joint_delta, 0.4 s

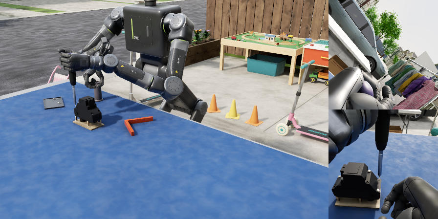R joints 45 22 -64 123 12 -89 99, 424 31 881, 13 50 -85, 97 -26 0, 0, tips 18 37 107, 19 57 108, 6 43 74, -10 40 66, -21 40 59. L joints 37 19 -39 105 -8 -24 128, 578 -15 1067, 38 -92 11, -91 -39 -13, 0, tips 36 -63 103, 20 -36 69, 5 -35 69, -9 -31 65, -22 -32 60. Torso joints 272. Base. Camera 1397 1328 1423, -69 -62 -38, -66 75 0

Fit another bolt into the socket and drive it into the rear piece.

R500500500500500500500501t500500500i500500500m500500500r500500500l500500500 L496502500498500505498500t499498499i502491486m501490492r498490491l501492488 B500500500
